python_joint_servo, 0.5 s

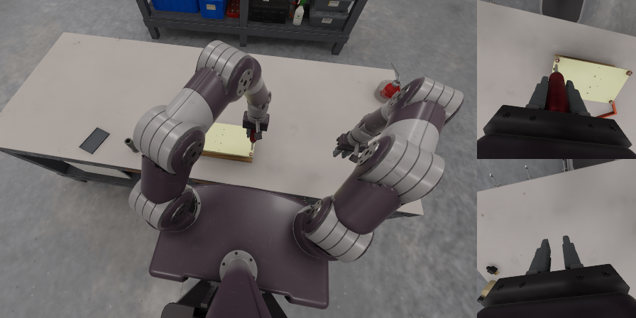R joints 27 43 36 79 0 23 -27, 426 -370 215, -1 1 -100, 0 100 1, 27. L joints -25 34 36 81 1 29 25, 431 12 268, -2 0 -100, 0 100 0, 34. Torso joints 896. Base. Camera 1 7 988, 39 6 -92, 16 -99 0
right.servo_j([0.467, 0.744, 0.620, 1.378, 0.008, 0.398, -0.477])
right.gripper.move(0.027)
left.servo_j([-0.443, 0.598, 0.620, 1.422, 0.011, 0.508, 0.429])
left.gripper.move(0.034)
torso.move(0.896)
base.move(0.000, 0.000, 0.000)

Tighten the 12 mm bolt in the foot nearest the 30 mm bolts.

right.servo_j([0.466, 0.745, 0.620, 1.378, 0.008, 0.397, -0.476])
left.servo_j([-0.449, 0.581, 0.627, 1.440, 0.015, 0.505, 0.431])
left.gripper.move(0.024)
